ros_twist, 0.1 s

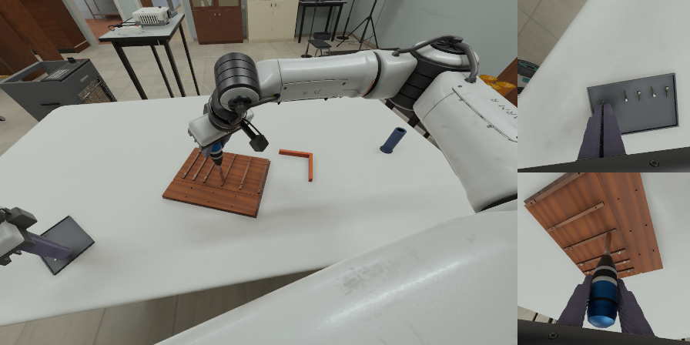R 527 -29 165, 49 22 -84, -41 91 0, 37. L 432 404 26, 0 0 -100, 80 60 0, 2. Base. Head -20 50. Camera 142 -26 494, 60 -22 -77, -34 -94 0

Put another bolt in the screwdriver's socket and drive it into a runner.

right_twist: {linear: {x: -0.002, y: 0.023, z: 0.002}, angular: {x: 0.00, y: 0.00, z: 0.00}}
right_gripper: {position: 0.027}
left_twist: {linear: {x: 0.000, y: 0.000, z: 0.000}, angular: {x: 0.00, y: 0.00, z: 0.00}}
left_gripper: {position: 0.000}
cmd_vel: {linear: {x: 0.000, y: 0.000}, angular: {z: 0.00}}
head: {pan: 0.00, tilt: 0.00}
